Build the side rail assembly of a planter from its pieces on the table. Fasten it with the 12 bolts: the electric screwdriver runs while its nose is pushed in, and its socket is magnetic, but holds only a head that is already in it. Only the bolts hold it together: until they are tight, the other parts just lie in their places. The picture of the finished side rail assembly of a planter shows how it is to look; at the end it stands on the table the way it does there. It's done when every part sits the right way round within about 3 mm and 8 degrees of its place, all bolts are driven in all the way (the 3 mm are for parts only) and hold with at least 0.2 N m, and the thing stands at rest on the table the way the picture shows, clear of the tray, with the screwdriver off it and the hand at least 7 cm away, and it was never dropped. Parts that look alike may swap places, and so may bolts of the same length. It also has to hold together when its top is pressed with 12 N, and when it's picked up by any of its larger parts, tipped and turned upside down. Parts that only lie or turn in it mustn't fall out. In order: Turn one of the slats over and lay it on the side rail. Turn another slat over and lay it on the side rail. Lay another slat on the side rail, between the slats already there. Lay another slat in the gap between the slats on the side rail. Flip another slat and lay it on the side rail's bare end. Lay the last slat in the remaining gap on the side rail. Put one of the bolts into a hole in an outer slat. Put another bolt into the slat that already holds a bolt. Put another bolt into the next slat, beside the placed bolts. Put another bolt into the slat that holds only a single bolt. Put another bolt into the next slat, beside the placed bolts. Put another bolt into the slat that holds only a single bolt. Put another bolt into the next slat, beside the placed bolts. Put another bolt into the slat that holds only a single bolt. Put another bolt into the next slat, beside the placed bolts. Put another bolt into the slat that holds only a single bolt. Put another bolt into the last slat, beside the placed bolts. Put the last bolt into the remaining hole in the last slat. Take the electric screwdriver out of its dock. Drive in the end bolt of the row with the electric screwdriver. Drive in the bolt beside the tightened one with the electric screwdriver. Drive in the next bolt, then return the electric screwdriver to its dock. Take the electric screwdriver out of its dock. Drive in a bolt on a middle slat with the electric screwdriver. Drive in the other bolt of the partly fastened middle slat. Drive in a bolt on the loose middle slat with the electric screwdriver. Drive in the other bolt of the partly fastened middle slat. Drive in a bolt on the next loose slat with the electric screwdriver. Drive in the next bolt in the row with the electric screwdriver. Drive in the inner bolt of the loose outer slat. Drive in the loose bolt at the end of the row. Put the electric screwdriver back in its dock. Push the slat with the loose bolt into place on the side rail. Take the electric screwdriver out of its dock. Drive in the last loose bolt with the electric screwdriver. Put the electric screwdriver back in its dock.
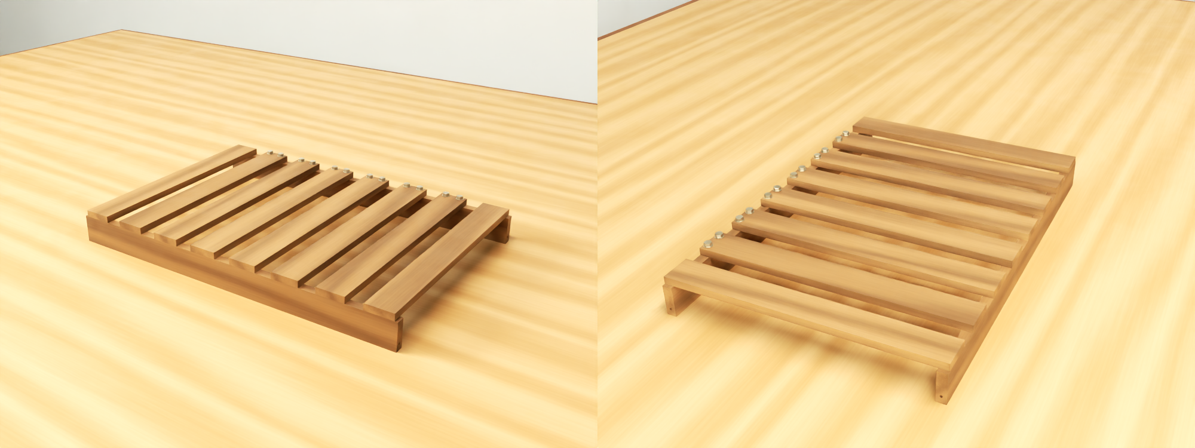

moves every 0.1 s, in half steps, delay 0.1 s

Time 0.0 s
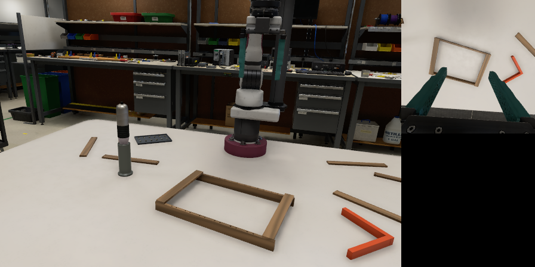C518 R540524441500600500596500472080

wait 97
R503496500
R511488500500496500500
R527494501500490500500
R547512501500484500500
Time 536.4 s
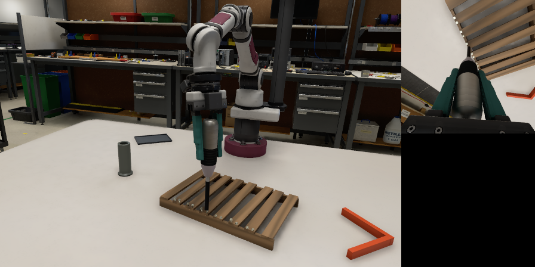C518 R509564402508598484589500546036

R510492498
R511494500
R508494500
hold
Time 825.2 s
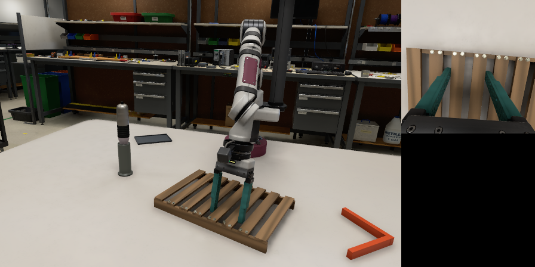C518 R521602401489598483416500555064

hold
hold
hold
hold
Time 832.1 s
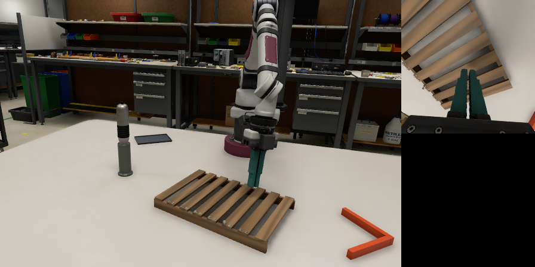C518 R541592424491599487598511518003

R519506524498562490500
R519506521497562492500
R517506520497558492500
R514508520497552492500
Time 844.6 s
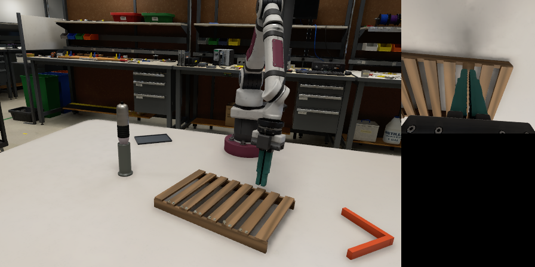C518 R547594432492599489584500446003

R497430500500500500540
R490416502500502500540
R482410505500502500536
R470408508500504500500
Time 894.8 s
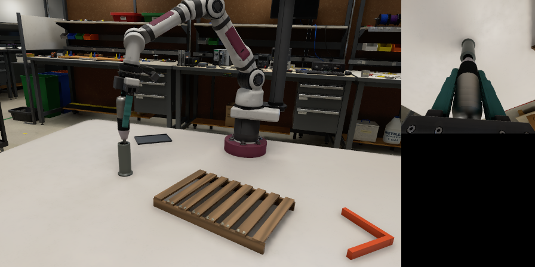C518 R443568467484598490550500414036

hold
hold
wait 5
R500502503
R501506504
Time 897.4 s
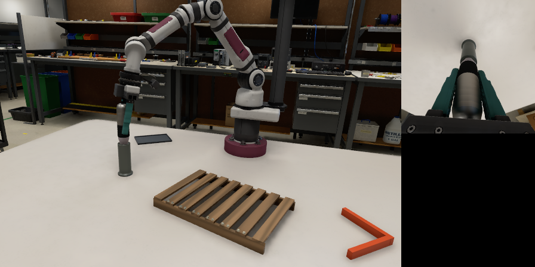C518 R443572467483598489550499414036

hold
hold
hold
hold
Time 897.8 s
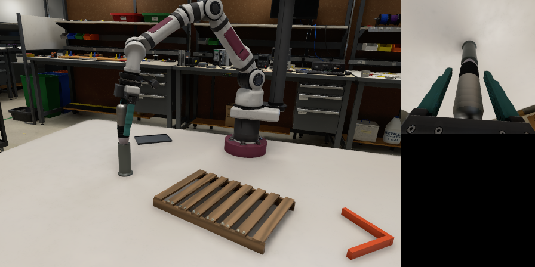C518 R443572468484598490550500414060

R501498499
R501490499
R499478499
R499462499
R500450500
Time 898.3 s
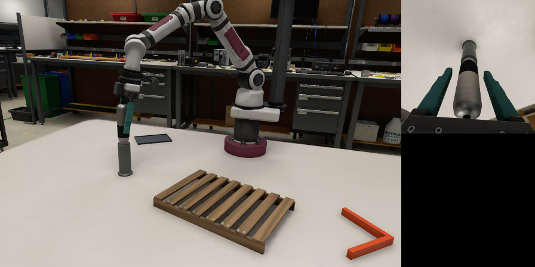C518 R443569468484598490550500414060

R501440501
R501432501
R500432500
R500438500
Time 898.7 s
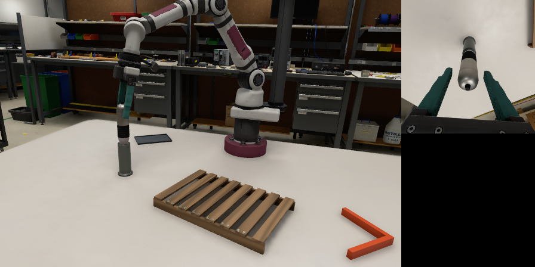C518 R443555468483598490550500414060

R500454500
R500472500
R500486500
hold
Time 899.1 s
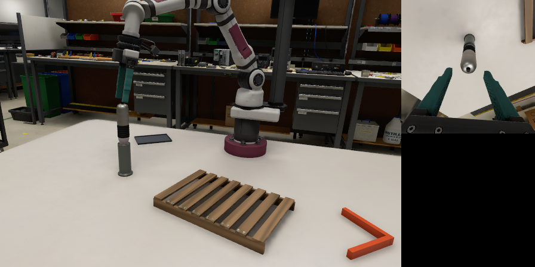C518 R443546468484598490550500414060

hold
hold
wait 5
R503498500
R513490498500498497500
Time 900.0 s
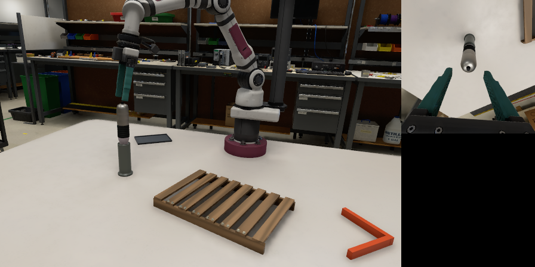C518 R444545468484598490550500414060

R531484497500496497500
R555488495500494497500
R575496492501492496500
R592500489501488493500
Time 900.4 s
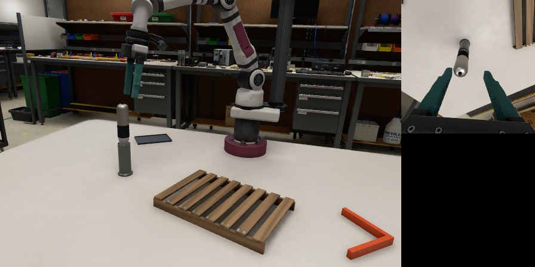C518 R455543467486599490554499416060

R602504484501488493500
R603504483501488493500
R603504483503488491500
R603506486503488491500
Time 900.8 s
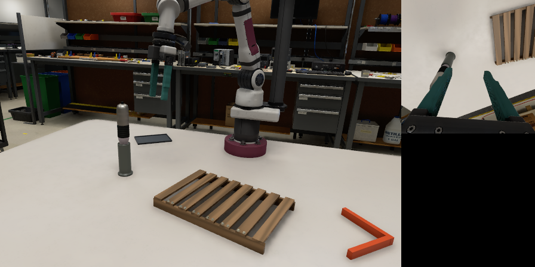C518 R477544463491599490562498421060

R600508489504488493500
R600510489504486493500
R600514489504486493500
R600516489504488493500
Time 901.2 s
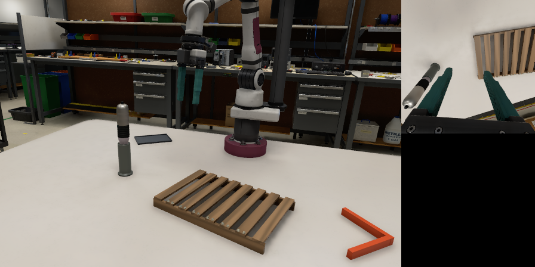C518 R502547460495600493570498428060

R599518487504488493500
R597522486504488493500
R599526484503488494500
R597530489503488494500
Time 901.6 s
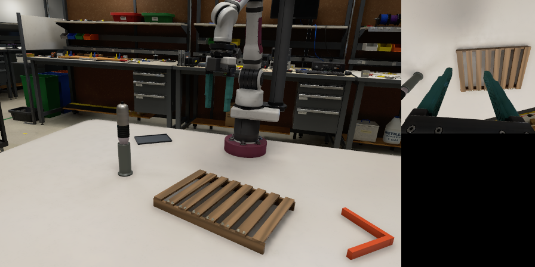C518 R523552457498600495576499435060

R595538491504490496500
R592546494504490496500
R586552497504490496500
R576564496503490494500
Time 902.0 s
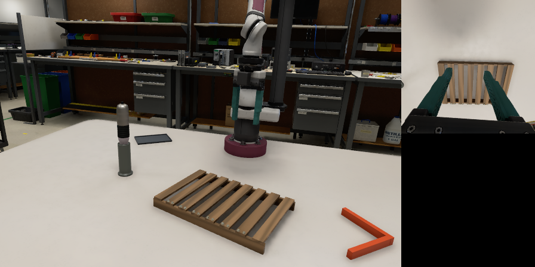C518 R541561456498600499580501440060

R562572496501492496500
R544574498
R528570500500498497500
R514562500500498497500
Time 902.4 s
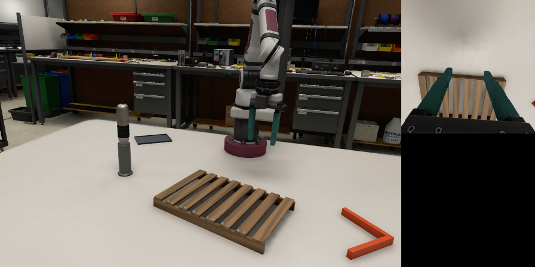C518 R551579456500600501582501443060

R504548501
R500530500
R499516499
R499508501
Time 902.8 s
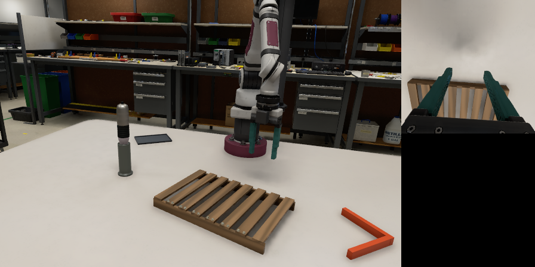C518 R551585456500600500583500444060

hold
R500500500
hold
hold
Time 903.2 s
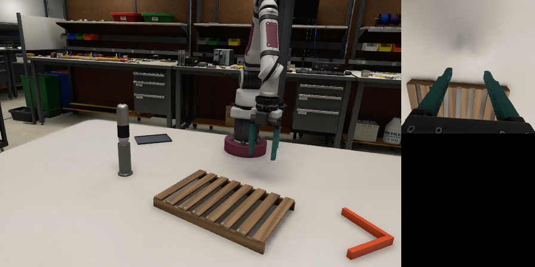C518 R551585456500600500583500444060

hold
hold
hold
hold
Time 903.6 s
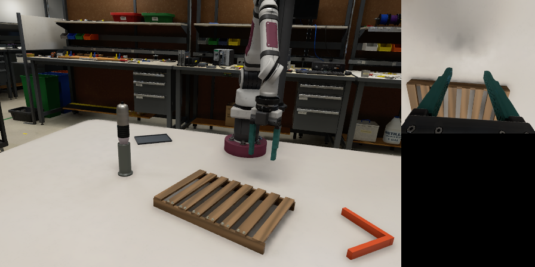C518 R551585456500600500583500444060

hold
hold
hold
hold
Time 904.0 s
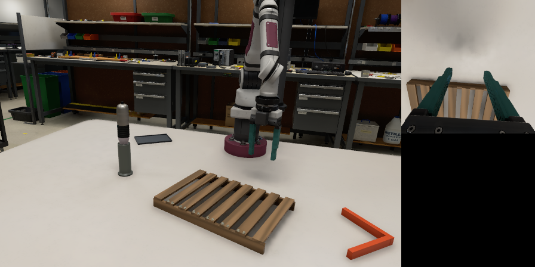C518 R551585456500600500583500444060

done
